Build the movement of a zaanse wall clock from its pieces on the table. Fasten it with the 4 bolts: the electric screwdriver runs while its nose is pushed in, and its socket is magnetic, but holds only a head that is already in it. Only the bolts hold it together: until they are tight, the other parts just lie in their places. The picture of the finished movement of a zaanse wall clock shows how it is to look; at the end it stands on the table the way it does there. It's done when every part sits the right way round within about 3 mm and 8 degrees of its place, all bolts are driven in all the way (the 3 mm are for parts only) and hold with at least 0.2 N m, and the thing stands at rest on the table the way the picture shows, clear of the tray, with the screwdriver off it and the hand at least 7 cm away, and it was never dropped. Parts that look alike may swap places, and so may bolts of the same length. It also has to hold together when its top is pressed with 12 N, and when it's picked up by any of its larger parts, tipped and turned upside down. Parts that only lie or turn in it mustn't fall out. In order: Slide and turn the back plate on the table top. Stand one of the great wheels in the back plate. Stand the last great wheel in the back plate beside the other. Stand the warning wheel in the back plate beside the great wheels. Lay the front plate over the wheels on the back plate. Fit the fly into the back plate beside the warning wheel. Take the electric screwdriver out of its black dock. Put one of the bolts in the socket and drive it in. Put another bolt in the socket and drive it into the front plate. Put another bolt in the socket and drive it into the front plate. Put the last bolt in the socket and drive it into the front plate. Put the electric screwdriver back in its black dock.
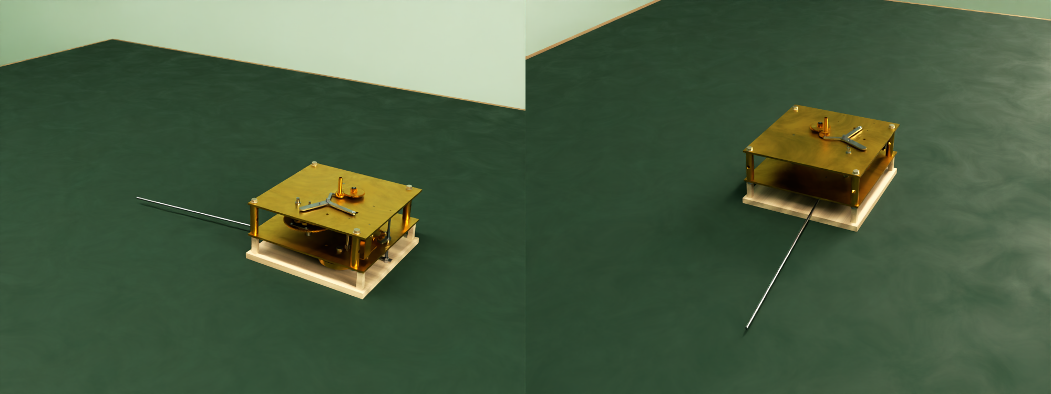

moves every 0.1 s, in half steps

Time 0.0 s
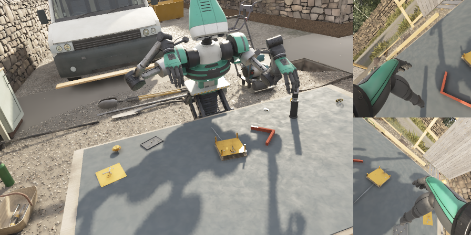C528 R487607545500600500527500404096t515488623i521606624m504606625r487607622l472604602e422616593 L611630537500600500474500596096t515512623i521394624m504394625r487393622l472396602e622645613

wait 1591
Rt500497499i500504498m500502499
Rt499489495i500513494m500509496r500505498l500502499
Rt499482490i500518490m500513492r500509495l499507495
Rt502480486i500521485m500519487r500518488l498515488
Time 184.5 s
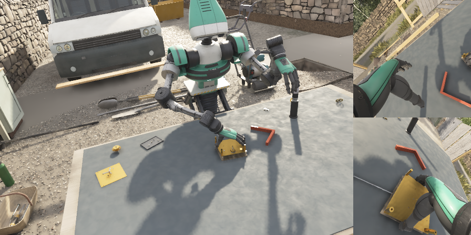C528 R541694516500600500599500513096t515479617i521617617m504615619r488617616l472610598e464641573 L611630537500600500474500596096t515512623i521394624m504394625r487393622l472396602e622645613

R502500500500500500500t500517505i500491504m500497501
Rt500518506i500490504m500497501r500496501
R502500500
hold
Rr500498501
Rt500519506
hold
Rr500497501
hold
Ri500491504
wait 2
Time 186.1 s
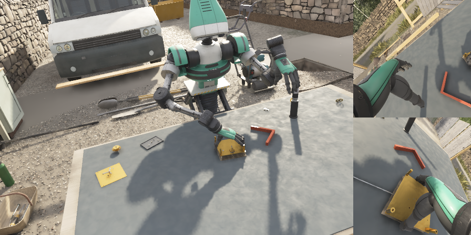C528 R539694517500600500600500507096t513480618i521618617m504616619r488618615l472610598e461641574 L612630537500600500474500596096t515512623i521394624m504394625r487393622l472396602e622645613

R454502511500526500500i499490504
R447502513500532500500m500495501
R445502515500534500500t502515505i499489504
R445502515500534500500r500494503
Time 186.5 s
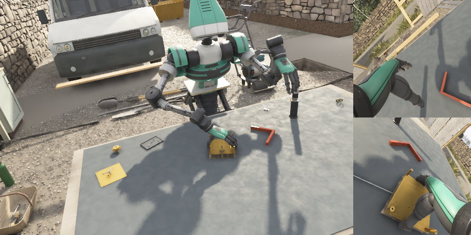C528 R530694519500600500599500486096t515480618i520618616m504616619r487617615l472610598e449641579 L611630537500600500474500596096t515512623i521394624m504394625r487393622l472396602e622645613

R443502514500536502500
R441502514500536500500
R441502514502536500500r501493503
R441502514502534500500t500515504i500490504
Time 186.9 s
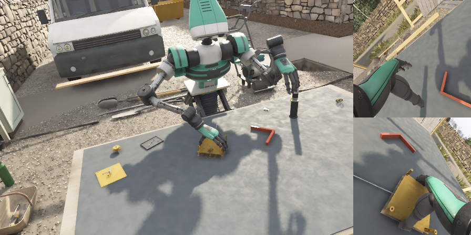C528 R519694522500600500593500463096t516480618i520618616m504616619r488617616l472610598e437639586 L611630537500600500474500596096t515512623i521394624m504394625r487393622l472396602e622645613

R443500512500534500500r500492503
R443500512500536500500
R443502512500536500500t498514504
R443502512500536500500
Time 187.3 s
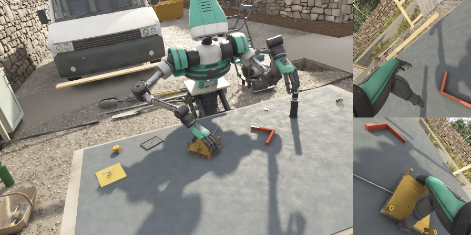C528 R508694524501600500581499442096t517480618i520618616m504616619r487617616l472610598e428634593 L611630537500600500474500596096t515512623i521394624m504394625r487393622l472396602e622645613

R448500511500534500500i500489505r501492503
R454500511502536500500t497514505
R463500507500538502500
R474502504500538502500t497514504
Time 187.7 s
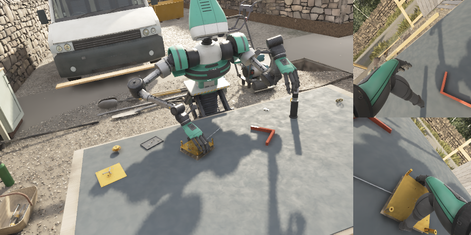C528 R501694526500600499564499423096t514479618i521617617m504615619r488616616l472610598e422630598 L611630537500600500474500596096t515512623i521394624m504394625r487393622l472396602e622645613

R485502502500538500500i500491504e495494505
R492502500502540500500t500515504
R496502499500540500500t502515505r499492503
R499502498500538500500t504514505
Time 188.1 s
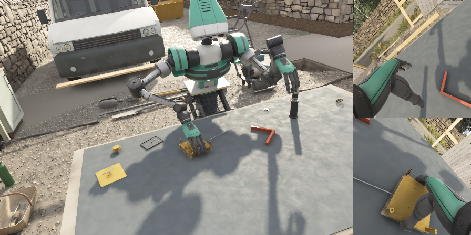C528 R499694526501600500542500409096t514479618i522618617m504615619r488617616l472610598e421630599 L611630537500600500474500596096t515512623i521394624m504394625r487393622l472396602e622645613

R499500496500532502500t502514505
R499500496500526502500i499491503
R501502496500518500500
R502502499500510500500
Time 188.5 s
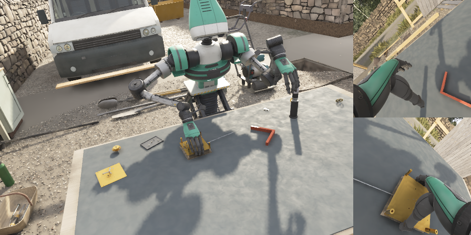C528 R499694525500600500528500404096t514478617i522616617m504615619r488616616l472610598e423632598 L611630537500600500474500596096t515512623i521394624m504394625r487393622l472396602e622645613

R500502500500506500500t503516505i499493503
R500502500
Rt504515505i498493503
Rt504515505r499492503
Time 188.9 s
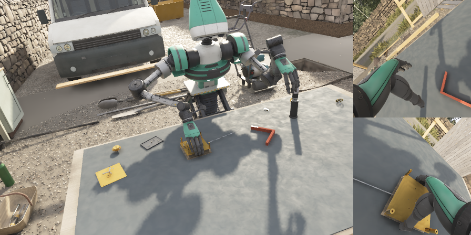C528 R499694525500600500527500404096t514479617i521617617m504615619r488617616l472610598e423633598 L611630537500600500474500596096t515512623i521394624m504394625r487393622l472396602e622645613

Rt504515505
Rt504515505m499496501
Rt503515505
R500504500t501507503i500497502m500498501r500496502
Rt499500500i500501500m501500500r501500500
Rt498499499i500501499m500501499r500501499l500501499
Rt501498499i500501499m500502499r500501499l500502498
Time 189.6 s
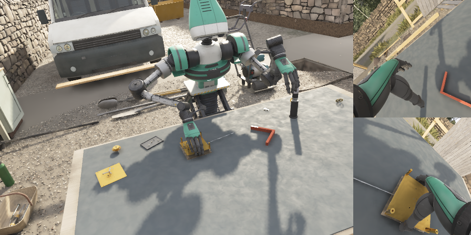C528 R499695525500600500527500404096t513477617i521619616m504616618r488618615l472610598e423633598 L611630537500600500474500596096t515512623i521394624m504394625r487393622l472396602e622645613

Rt501498498i500501498m500502498r499502498l500503497
Rt501497498i500503497m500503497r500503498
Rt499494496i500505496m500505497r500505496l500507494
Rt500494496i500503498l499510491
